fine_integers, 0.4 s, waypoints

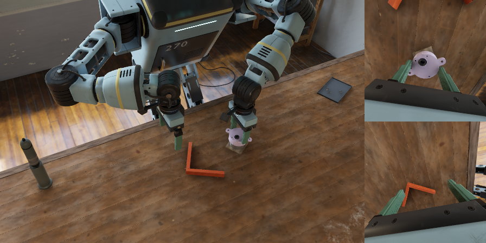R 449 -235 893, 0 0 -100, -100 0 0, 110. L 499 14 828, 0 2 -100, -100 5 0, 68. Base. Camera 1139 -537 1727, -62 31 -72, 44 90 1
44875,-23524,89278,-22190,22171,-14,11000,49854,1409,82772,-21607,22624,204,6759,0,0,0

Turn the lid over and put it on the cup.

44882,-23515,89269,-22194,22176,-2,11000,49853,1420,82681,-21607,22644,230,7959,-1,25,0
